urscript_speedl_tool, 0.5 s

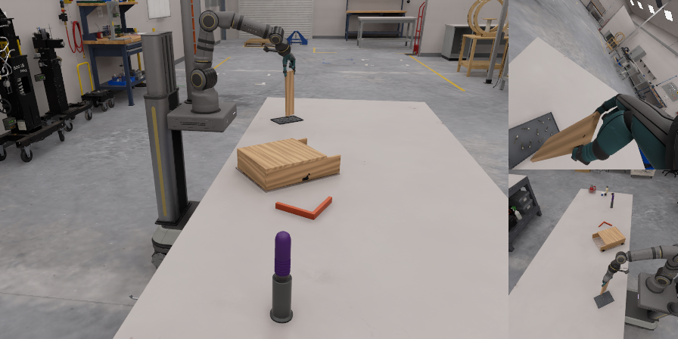R 173 352 2018, 5 100 -4, 68 -1 74, 38, tips 12 5 105, 13 72 106, 5 38 52. Base. Camera 607, 0 40 92, 100 1 0

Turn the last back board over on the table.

speedl(in_tool([0.075, -0.177, 0.023, 0.00, 0.00, 0.00]), a=5)
rq_move(183)
set_thumb([0.000, 0.000, 0.000])
set_index([0.000, 0.000, 0.000])
set_middle([0.000, 0.000, 0.000])
set_base([0.000, 0.000, 0.000])
